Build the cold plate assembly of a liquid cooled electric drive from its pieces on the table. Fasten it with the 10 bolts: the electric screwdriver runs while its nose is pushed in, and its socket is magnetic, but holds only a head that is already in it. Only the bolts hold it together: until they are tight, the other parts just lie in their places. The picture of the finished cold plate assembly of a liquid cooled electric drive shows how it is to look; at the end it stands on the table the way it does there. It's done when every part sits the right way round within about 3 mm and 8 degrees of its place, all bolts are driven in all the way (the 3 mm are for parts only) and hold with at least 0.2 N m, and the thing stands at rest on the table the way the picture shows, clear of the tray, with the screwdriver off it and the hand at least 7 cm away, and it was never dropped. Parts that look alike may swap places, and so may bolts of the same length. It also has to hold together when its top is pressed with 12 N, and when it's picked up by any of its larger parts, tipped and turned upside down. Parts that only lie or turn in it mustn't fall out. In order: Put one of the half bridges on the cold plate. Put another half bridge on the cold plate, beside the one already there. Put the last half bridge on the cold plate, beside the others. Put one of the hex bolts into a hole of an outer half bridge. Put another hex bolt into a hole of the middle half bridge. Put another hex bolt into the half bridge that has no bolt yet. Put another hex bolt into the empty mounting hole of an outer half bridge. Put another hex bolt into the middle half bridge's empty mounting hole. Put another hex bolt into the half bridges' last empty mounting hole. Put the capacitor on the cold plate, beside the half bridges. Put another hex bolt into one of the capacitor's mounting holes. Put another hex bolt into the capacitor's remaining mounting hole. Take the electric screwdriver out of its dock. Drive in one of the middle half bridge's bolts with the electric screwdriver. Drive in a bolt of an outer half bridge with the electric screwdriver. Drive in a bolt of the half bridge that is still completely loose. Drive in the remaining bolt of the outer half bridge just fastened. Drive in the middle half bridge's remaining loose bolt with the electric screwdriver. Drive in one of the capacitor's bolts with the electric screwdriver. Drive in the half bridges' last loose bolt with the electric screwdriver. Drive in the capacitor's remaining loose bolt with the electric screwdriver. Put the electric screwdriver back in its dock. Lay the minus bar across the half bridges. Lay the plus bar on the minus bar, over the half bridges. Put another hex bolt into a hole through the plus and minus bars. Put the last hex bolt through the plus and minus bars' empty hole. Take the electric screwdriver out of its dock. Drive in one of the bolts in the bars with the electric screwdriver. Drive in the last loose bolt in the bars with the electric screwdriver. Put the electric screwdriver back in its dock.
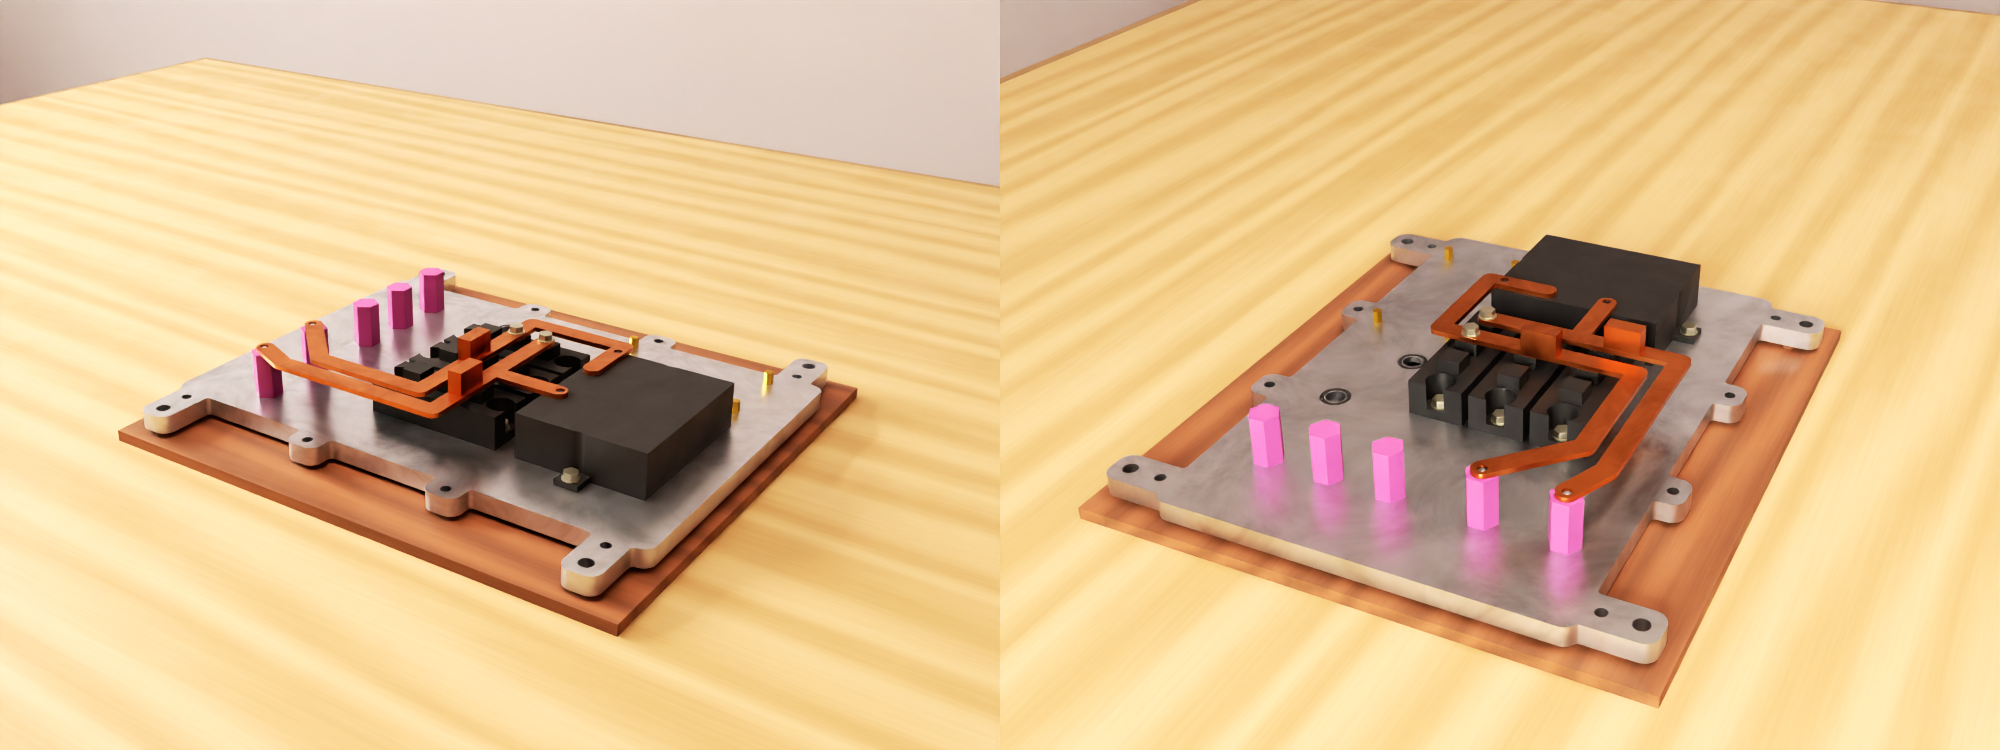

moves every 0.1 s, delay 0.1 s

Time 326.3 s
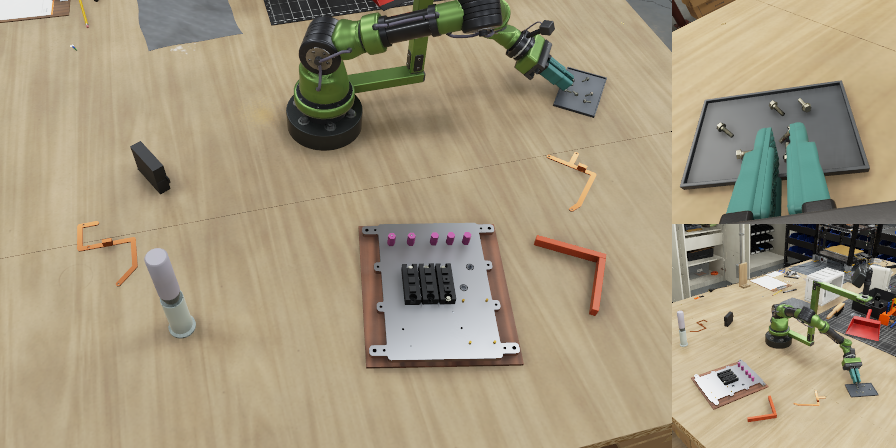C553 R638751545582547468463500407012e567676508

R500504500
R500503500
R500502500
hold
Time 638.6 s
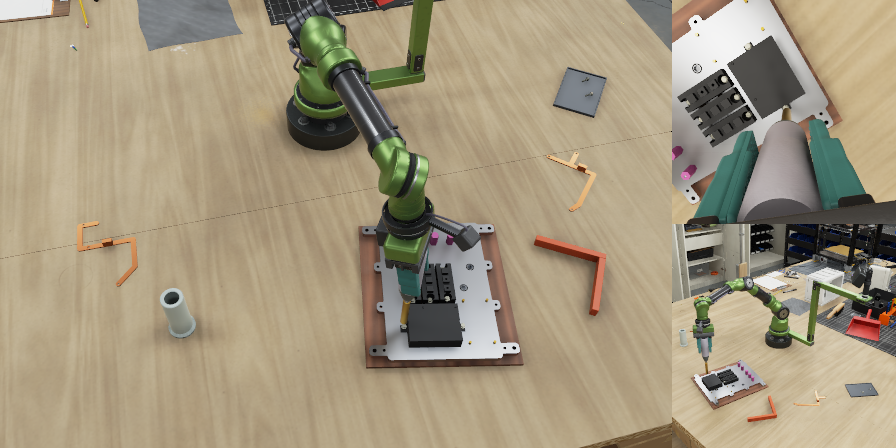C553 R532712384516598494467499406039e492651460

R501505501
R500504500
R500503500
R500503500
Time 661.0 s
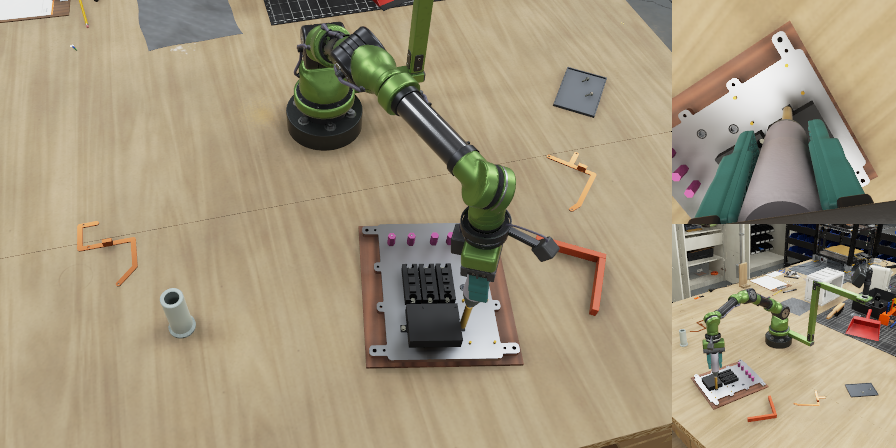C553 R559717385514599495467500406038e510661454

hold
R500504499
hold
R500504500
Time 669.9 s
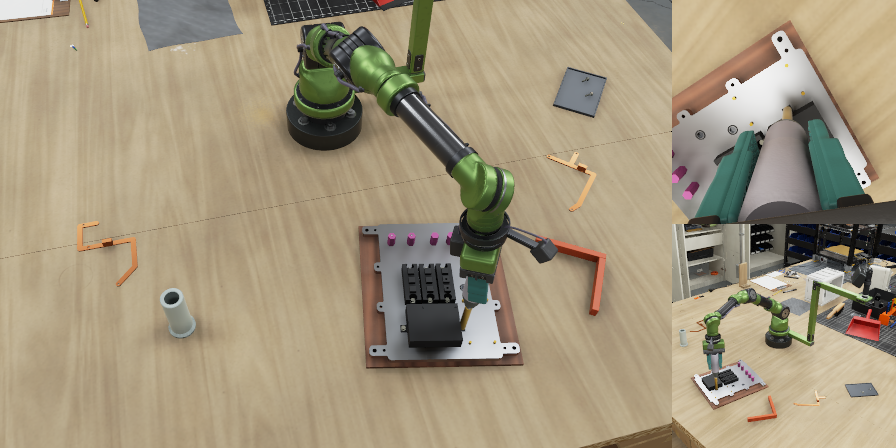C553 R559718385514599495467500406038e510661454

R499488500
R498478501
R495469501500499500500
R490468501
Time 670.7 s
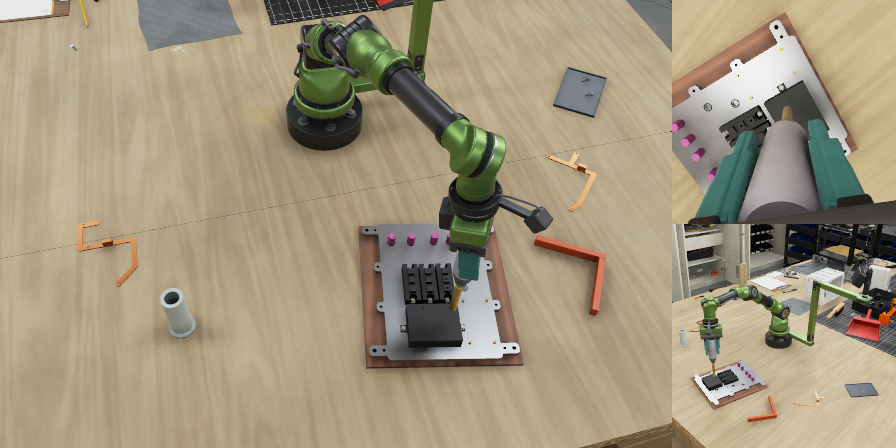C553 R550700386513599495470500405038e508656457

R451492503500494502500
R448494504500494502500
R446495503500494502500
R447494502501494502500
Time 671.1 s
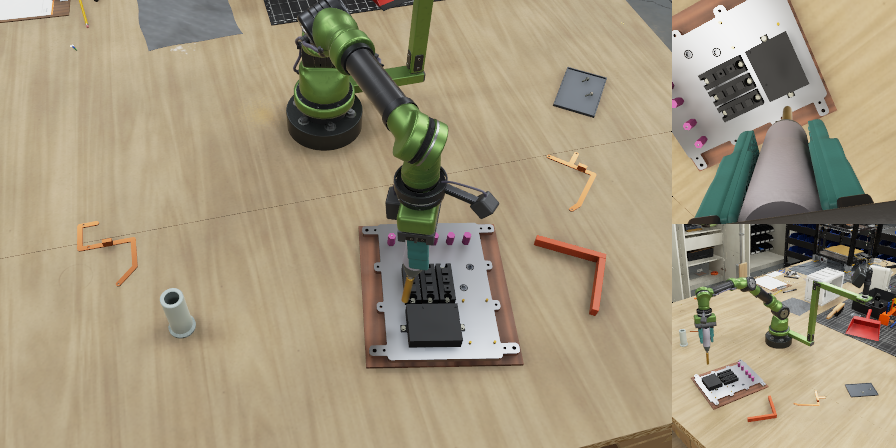C553 R527697387511599496479498402038e493648463

R447495503501494502500
R447496504500494502500
R447498504500494502500
R447499504500494503500e478497508
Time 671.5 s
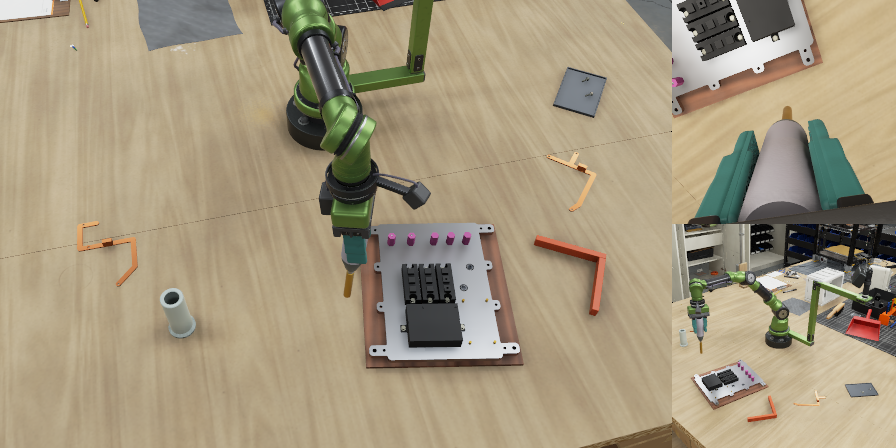C553 R504695389509600497488498401038e484645467

R447499505500495503500
R447499505500495502500
R446500504500494502500
R445502504499494502500
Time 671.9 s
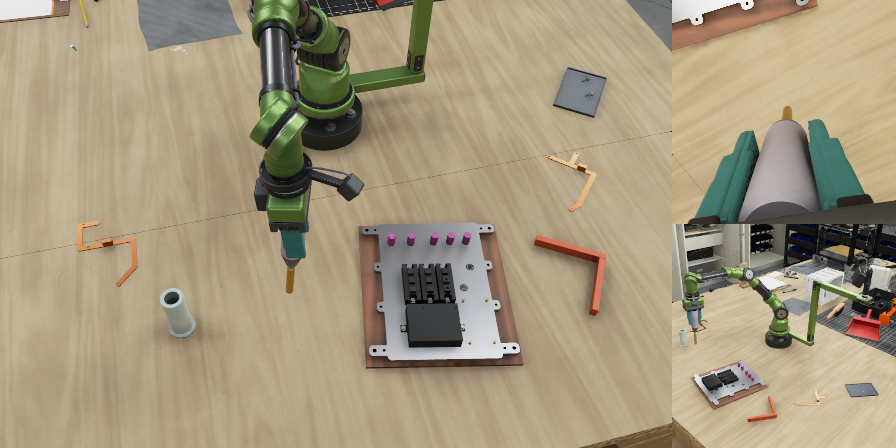C553 R481695391506600498496498400038e476645470

R447503503499494502500
R449503502500495502500
R453502500500495502500
R456502499500496502500
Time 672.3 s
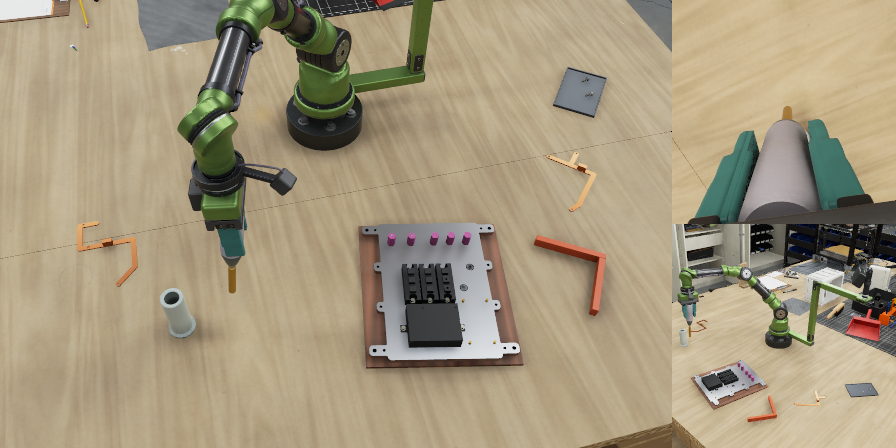C553 R459697392504600498505497400038e469648469

R462501498
R468500497500499501500
R477498496
R484498496
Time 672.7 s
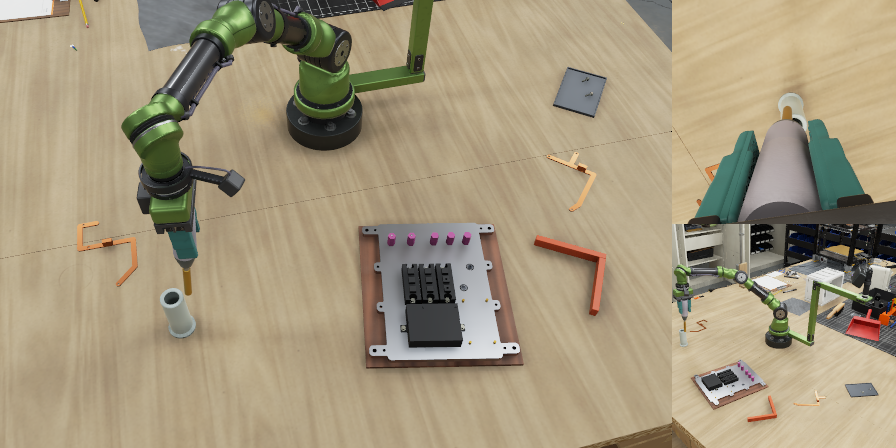C553 R445697391503600498508498400038e465653466

R490498497
R493499499
R497499499
hold
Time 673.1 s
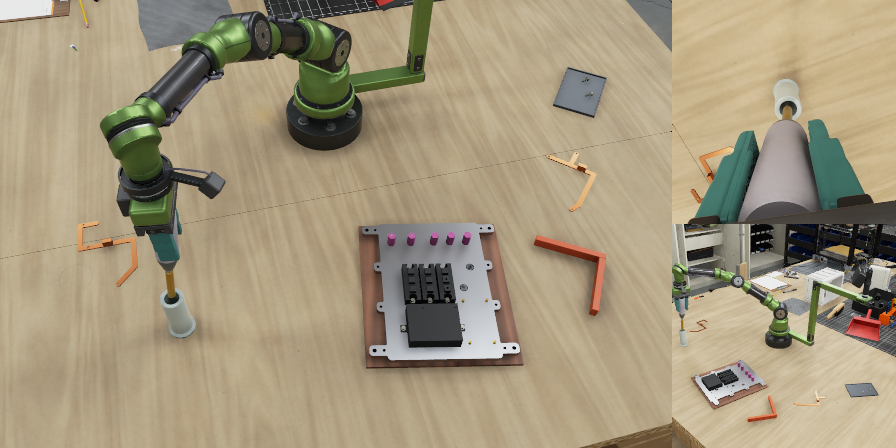C553 R439697390502600498508497400038e464658462

hold
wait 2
R500499500
R499502500
R497505499500499499500
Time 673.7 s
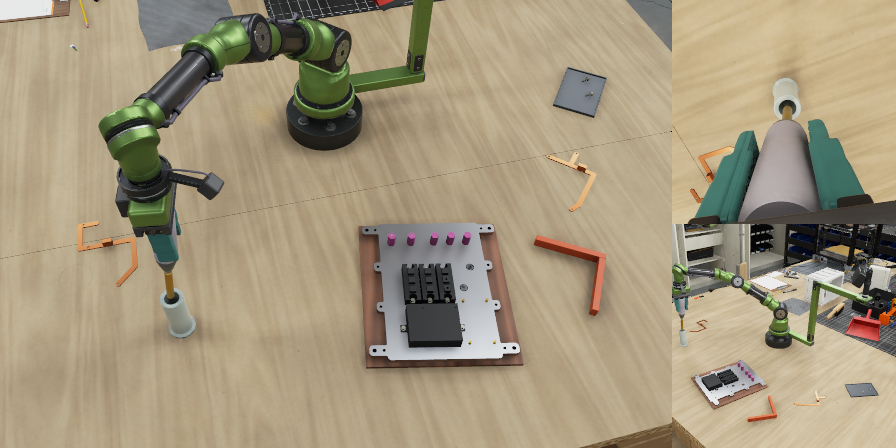C553 R439697390502600498508497400038e464658462

R496509499500500497500
R495513499501500496500
R494517498502500495500
R494520498502500495500
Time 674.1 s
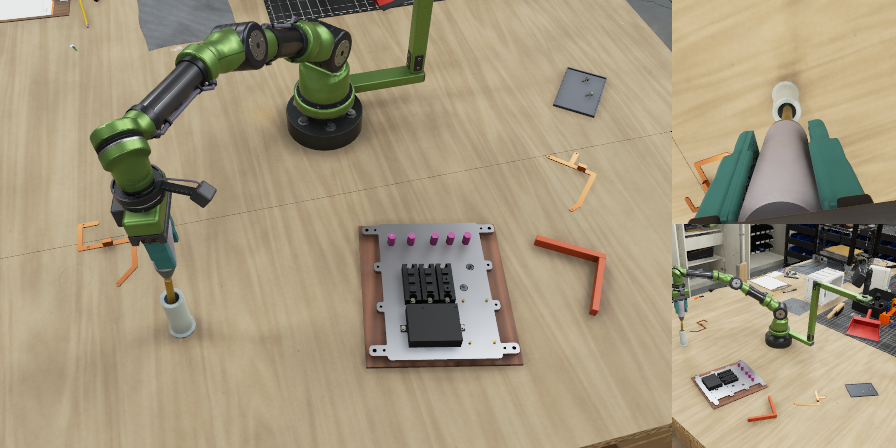C553 R437702389507600499509498400038e462661461

R495524499501500495500
R496526499501500496500
R497527499501500497500
R498524500e490505503
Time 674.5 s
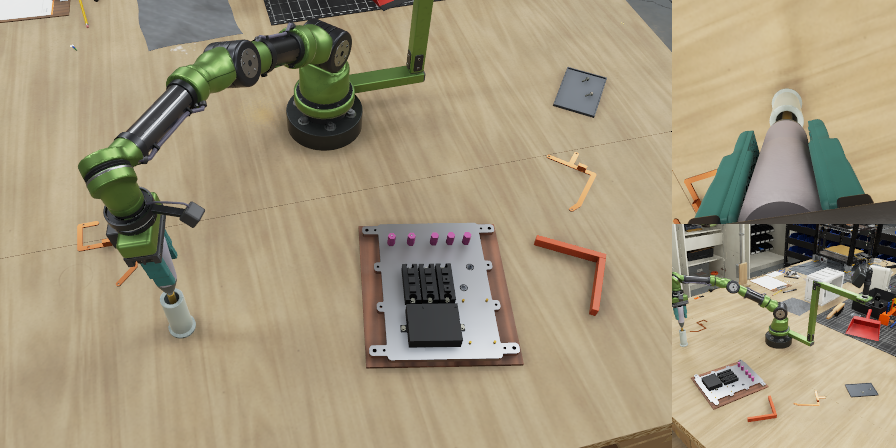C553 R435713388514599501509500400038e459668458

R498518500500500499500
R499511500
R500506500
R500503501
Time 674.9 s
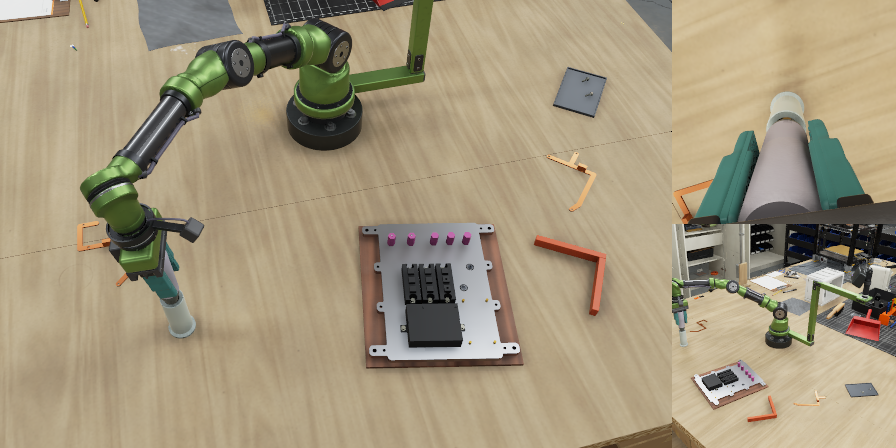C553 R435721388515599501509500400038e455669460

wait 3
R500499500
R500500500500500500532
hold
hold
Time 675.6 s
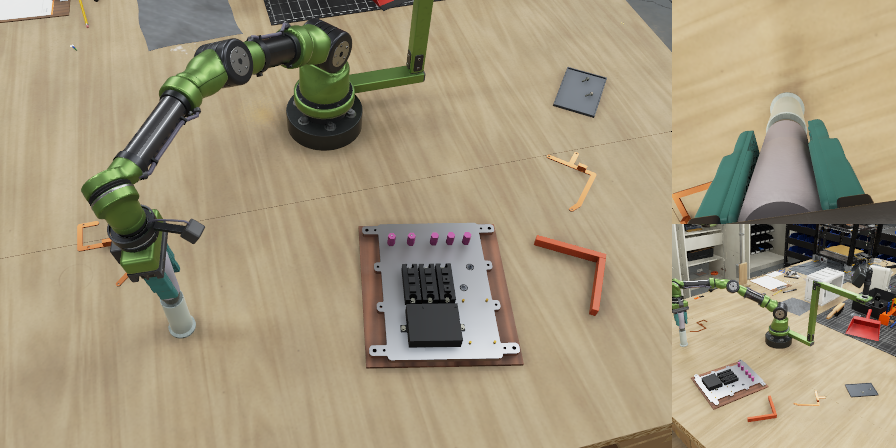C553 R435721388515599501509499400038e455669460

hold
hold
hold
hold
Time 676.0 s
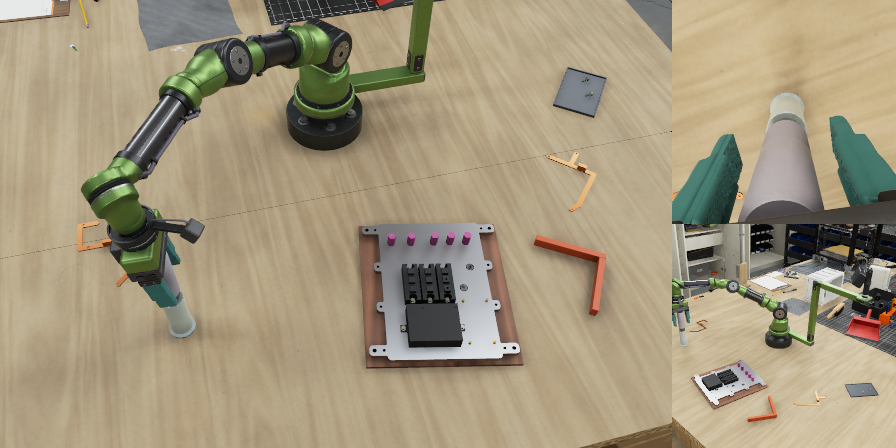C553 R435721388515599501509499400070e455669460

hold
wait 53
R502499500
R505498501
R511496501
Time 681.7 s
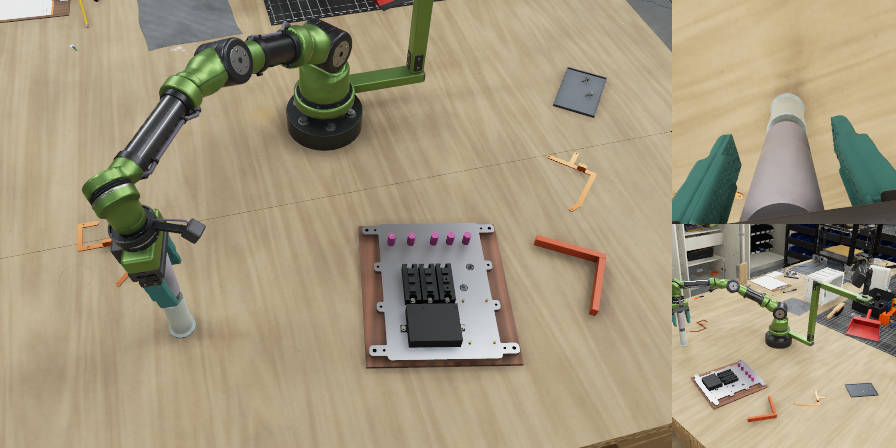C553 R435721388515599501509499400070e455668460

R519493502
R525490504
R526489509
R522490515500500501496
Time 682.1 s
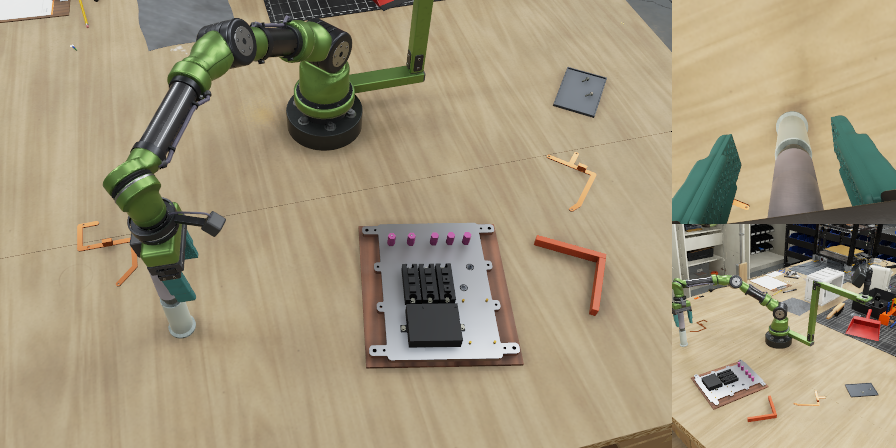C553 R444718390515599501509499400070e457662463

R513494523500499501500
R500499532500498501483e507470527
R486504540500497502500e512470528
R475507543500497503483e513474526
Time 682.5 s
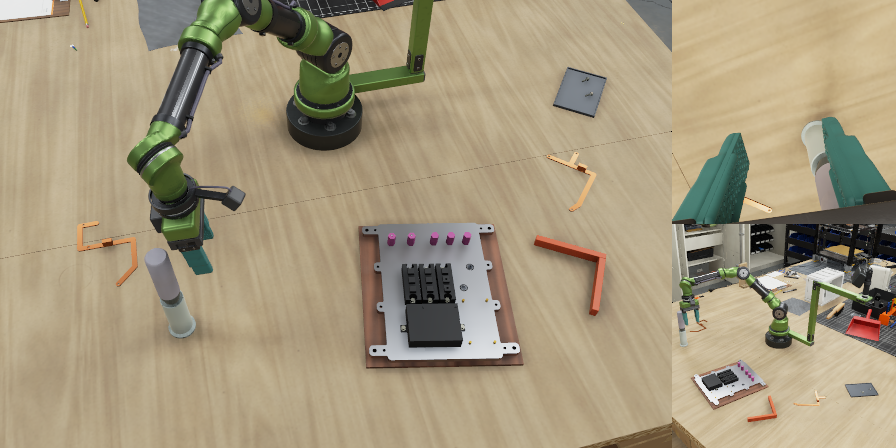C553 R447716401513599501511499401053e459649474

R470511542500497503500e511481520
R466514539500497503492e509487514
R461516537500497503500e505493508
R457518533500497503500e500499501
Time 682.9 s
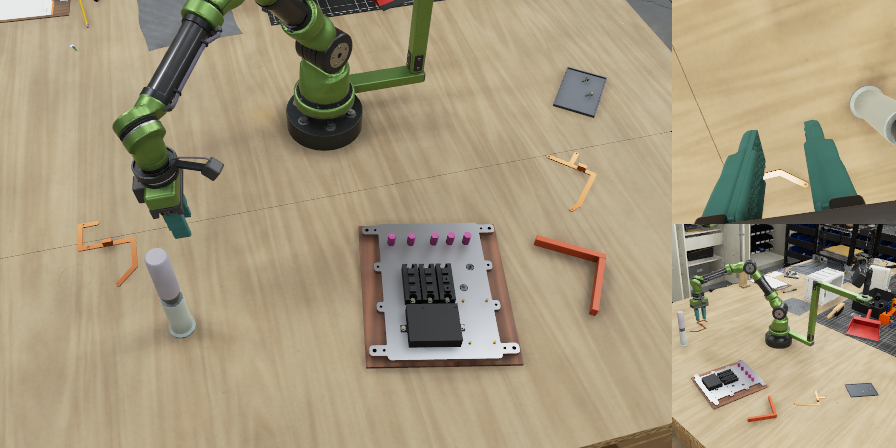C553 R434721419508600500515499401032e464640483

R454521526500497503500e495506494
R452522520500497503500e491512487
R451521514500497503500e488517483
R452521509500497503500e486521480
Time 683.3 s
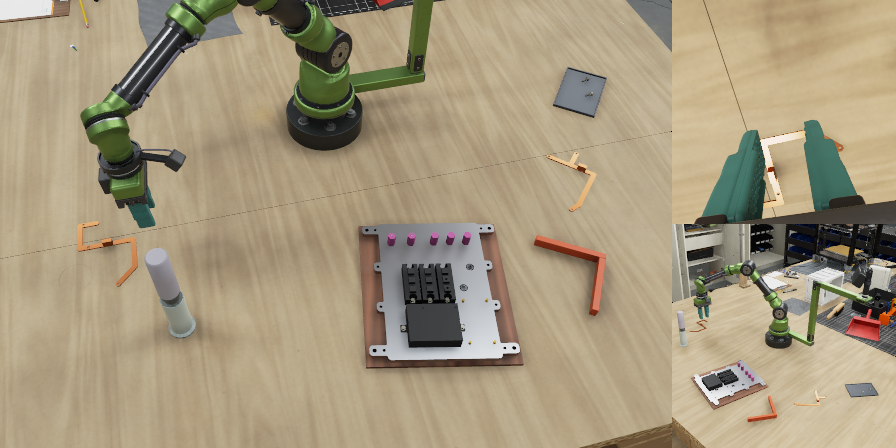C553 R411731430504600500520499402032e461644479

R455522505500498503500e483525481
R461521503500498503500
R469518502e485521489
R479514501499499501500
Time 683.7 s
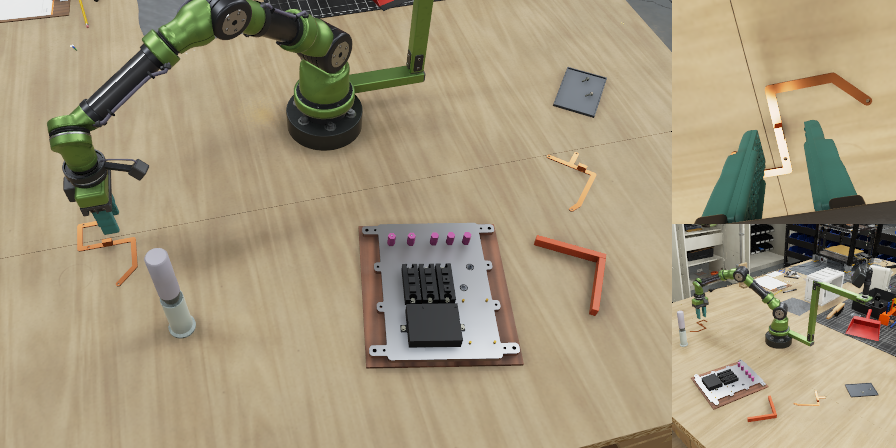C553 R395739432501600500523500403032e455652474

R488510500
R494507500
R498503499500500501500
hold
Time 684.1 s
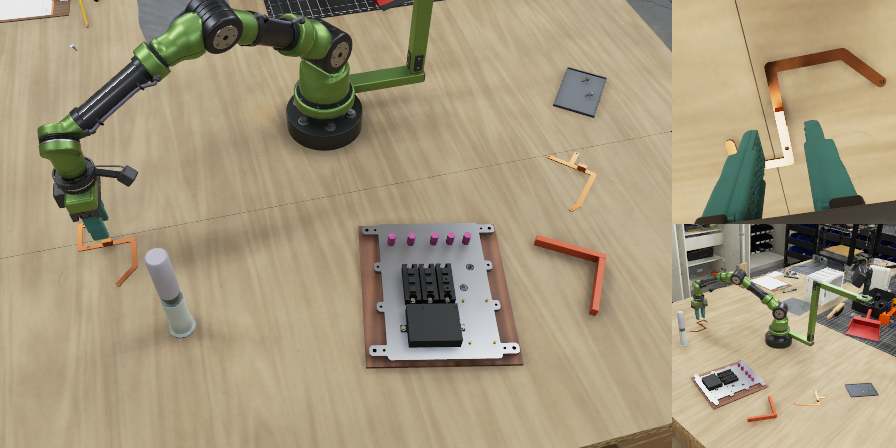C553 R391743432501600500524500403032e451658472

hold
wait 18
R500501501
R500502501e502502496
R499506502
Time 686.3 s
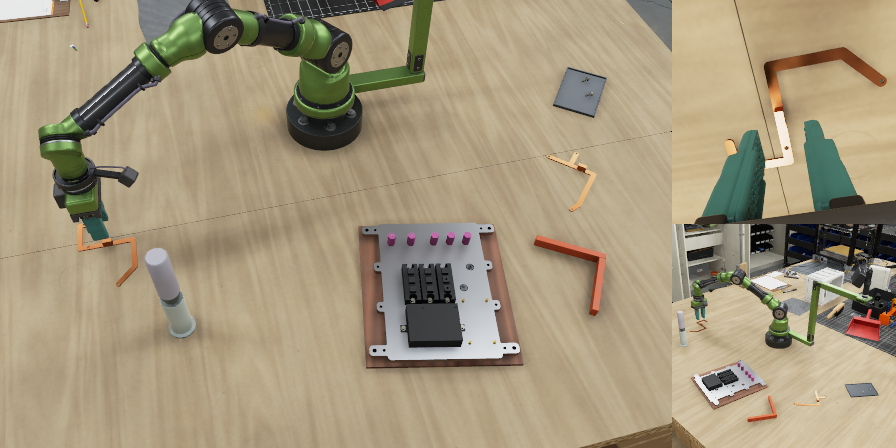C553 R391743432500600500524500403032e452658471

R499512502e502506493
R499516502
R501518500
R500518501
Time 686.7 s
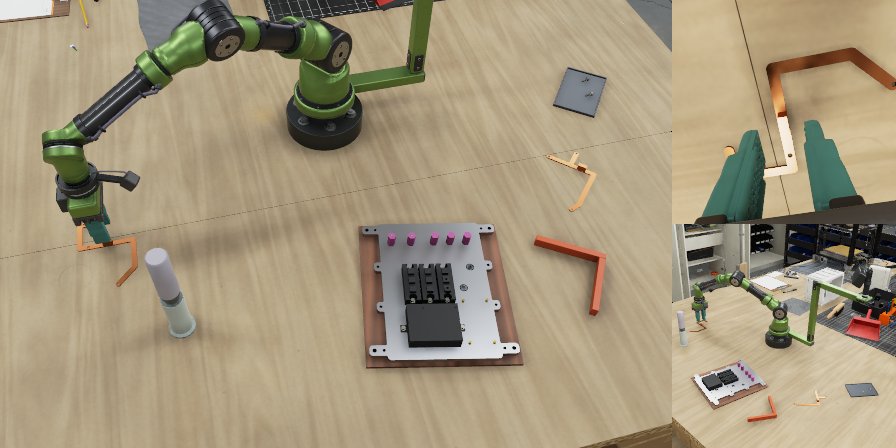C553 R390748433500600500524500403032e452660469

R500516501
R499513500
R499510500
R499505500
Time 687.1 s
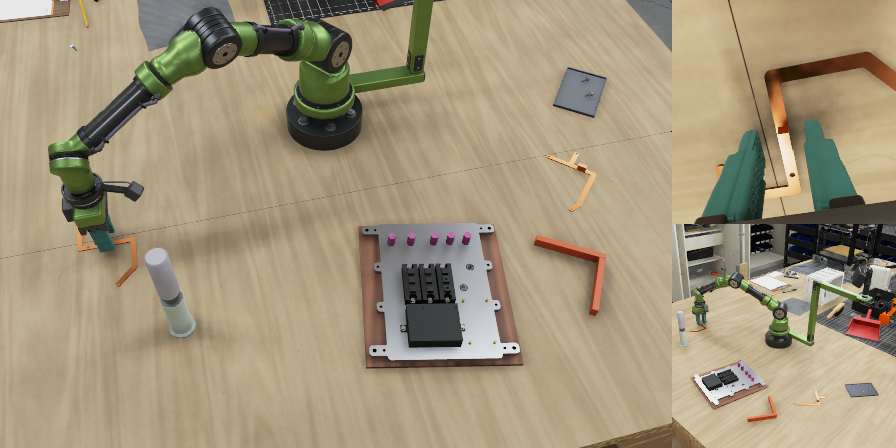C553 R390755433500600500524500403032e450663468

R500502500
hold
hold
hold
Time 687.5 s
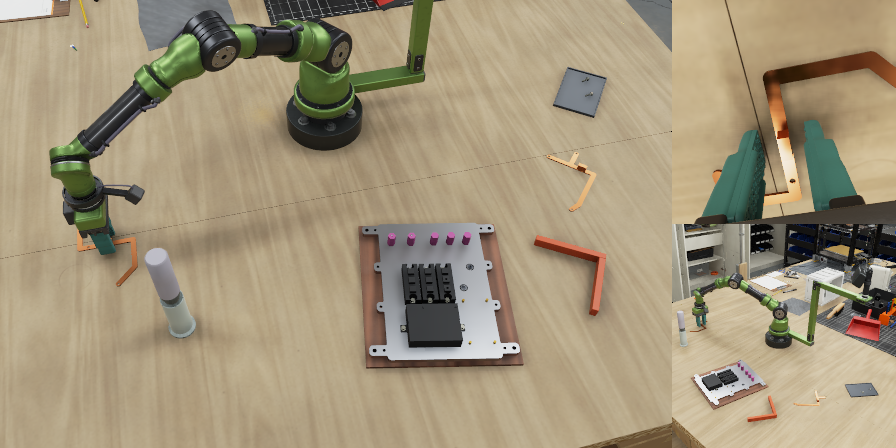C553 R390756433500600500524500403032e450663468

hold
R500500500500500500468
hold
hold
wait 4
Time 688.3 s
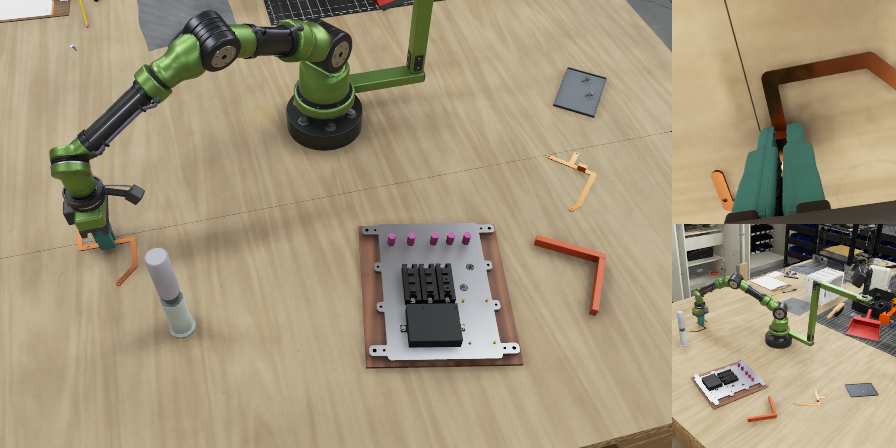C553 R390756433500600500524500403007e450663468

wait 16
R500497500
R500492500
R503486499500498500500
R508482498500495500500
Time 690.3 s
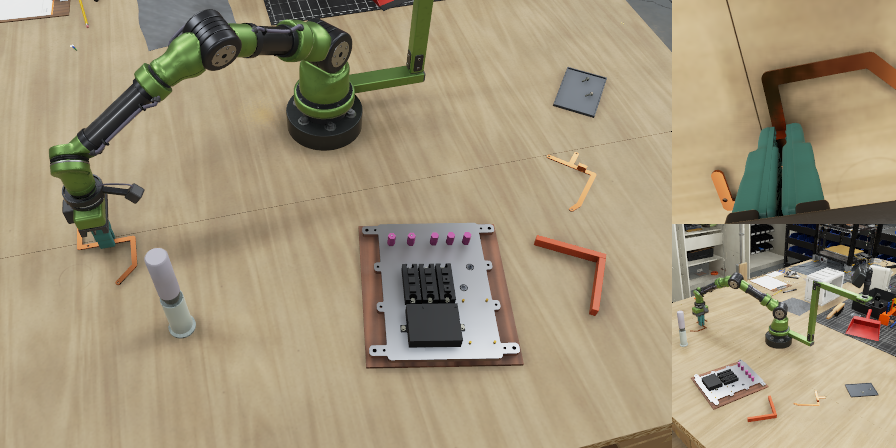C553 R390754433500600500524500403007e451662468

R518480496500490500500
R527479495500486500500
R537481493500480500500
R544485492500475499500
